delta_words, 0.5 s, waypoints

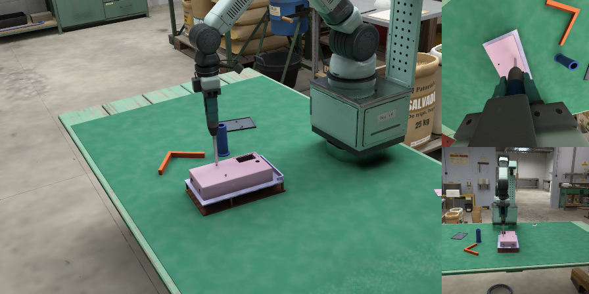R -73 597 1352, 0 100 -1, -22 1 98, 35. Camera 854, -4 46 89, 100 8 0

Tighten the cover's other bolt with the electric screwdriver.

R right 3 up 10 near 12 ccw 3 close 10
